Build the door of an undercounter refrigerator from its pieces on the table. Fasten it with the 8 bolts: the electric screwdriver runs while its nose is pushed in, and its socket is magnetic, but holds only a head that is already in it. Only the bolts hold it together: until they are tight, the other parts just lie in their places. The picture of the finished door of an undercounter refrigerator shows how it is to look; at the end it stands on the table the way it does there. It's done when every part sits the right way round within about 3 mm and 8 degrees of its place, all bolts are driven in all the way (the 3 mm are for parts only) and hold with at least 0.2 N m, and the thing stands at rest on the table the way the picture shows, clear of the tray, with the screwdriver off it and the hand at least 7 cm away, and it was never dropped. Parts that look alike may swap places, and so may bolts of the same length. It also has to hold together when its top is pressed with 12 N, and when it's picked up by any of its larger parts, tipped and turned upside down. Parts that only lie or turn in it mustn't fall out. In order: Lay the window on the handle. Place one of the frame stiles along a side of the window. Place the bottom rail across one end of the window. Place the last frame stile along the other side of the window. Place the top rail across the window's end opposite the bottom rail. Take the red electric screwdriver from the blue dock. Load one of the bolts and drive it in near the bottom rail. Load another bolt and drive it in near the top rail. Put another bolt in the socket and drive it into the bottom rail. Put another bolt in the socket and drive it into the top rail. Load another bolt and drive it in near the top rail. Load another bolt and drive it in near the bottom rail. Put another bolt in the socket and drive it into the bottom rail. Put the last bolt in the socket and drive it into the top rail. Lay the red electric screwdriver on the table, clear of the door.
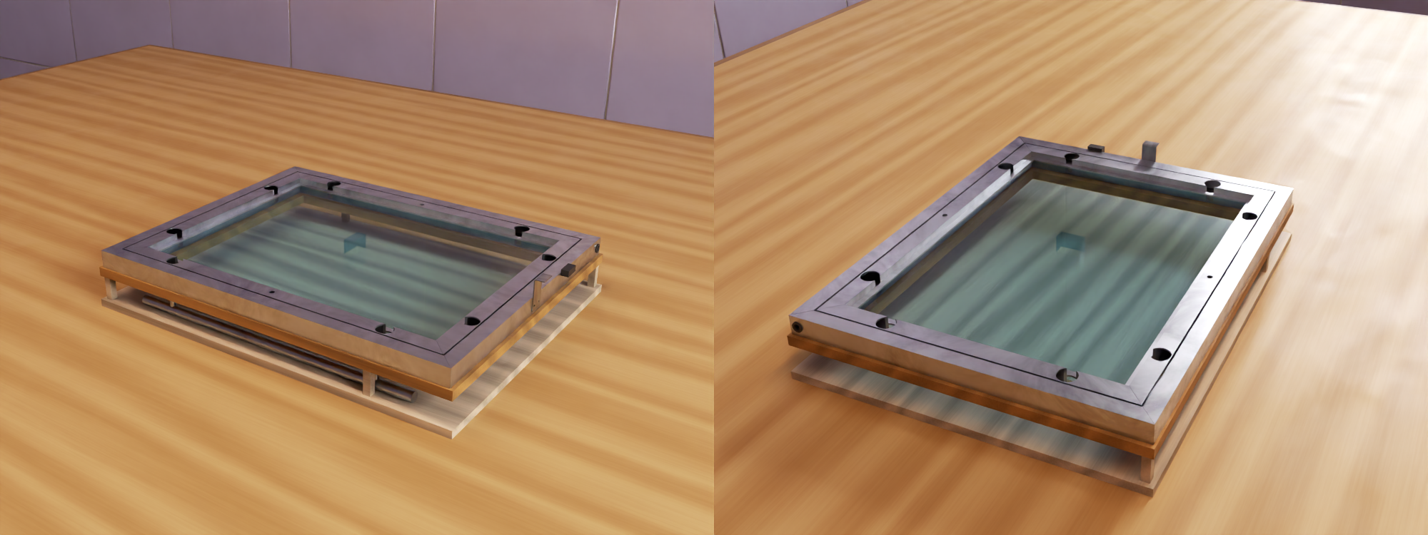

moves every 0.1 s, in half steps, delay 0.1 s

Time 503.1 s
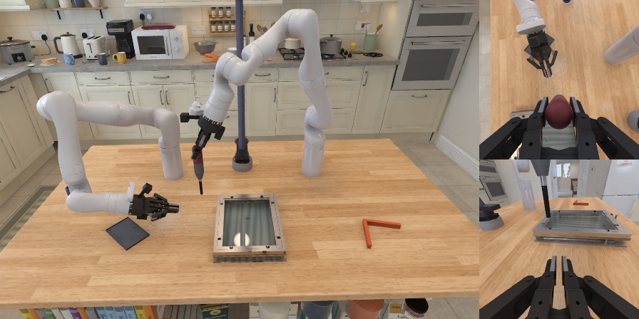C532 R434681459592537511511504401008e356576478 L465628472457590506513500599034e556532521

R435498472505522558500 L589526550502522499500
R435500472507522559500 L579530543501520498500
R437502473507522559500 L565534534501516498500
R439504473505522558500 L545532524501512498500
R441506474506522556500 L528530517501508498500
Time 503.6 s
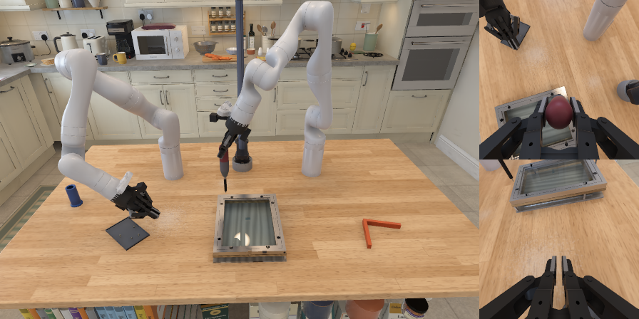C532 R418681451563578499487510401008e380550488 L485636484459590514530499595034e566528525

R443508474507520554500 L516520509500504500500
R448508478506518550500 L507514504
R449510481505516547500 L502510501
R451516481505516545500
R456522480506516543500
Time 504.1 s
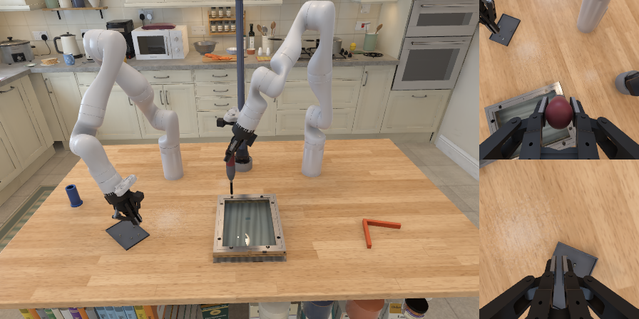C532 R404683445523597496466504406008e403542488 L488641485459590515533499594034e566529524

R465526483504512535500
R474526488503508526500
R485522495501504517500
R496518501e526512483
R499512504
